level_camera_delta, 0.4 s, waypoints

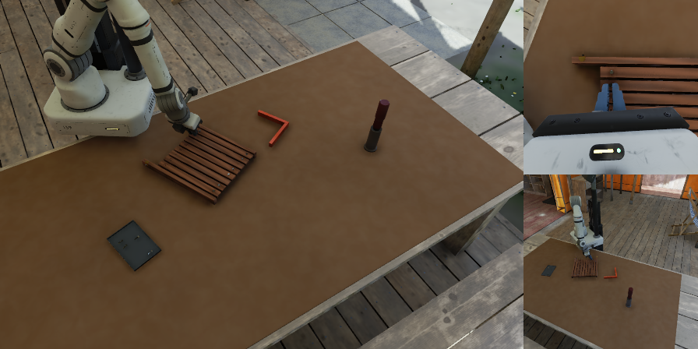R -240 1033 1016, 16 93 32, 89 0 -45, 6. Base. Camera 1849, 0 78 62, 100 -1 0

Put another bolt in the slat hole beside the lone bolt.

R500505498500500500494 B500500500
